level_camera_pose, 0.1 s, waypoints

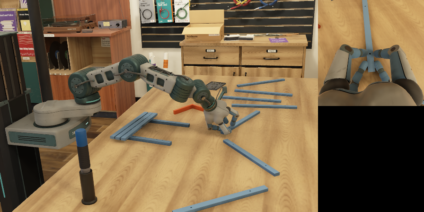R 256 614 1494, 49 75 45, 9 47 -88, 32, tips 0 -25 154, 22 0 154, 0 25 155, -26 0 155. Base. Camera 1400, -2 32 95, 100 5 0
R564654624549575545509547412032t500500500i500500500m500500500r500500500 B500500500

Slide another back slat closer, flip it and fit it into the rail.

R564653624549575545509547412015t500503500i496500499m500492497r507500497
